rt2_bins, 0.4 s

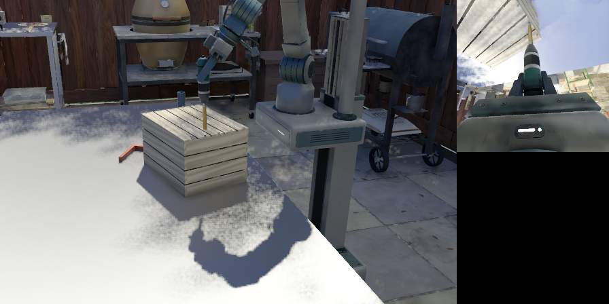R 519 303 374, 54 -13 -83, 25 97 1, 34. Base. Camera 855 1555 662, -30 -88 -37, -95 31 2

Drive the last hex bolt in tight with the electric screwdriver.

0 140 131 128 127 127 128 255 128 128 128
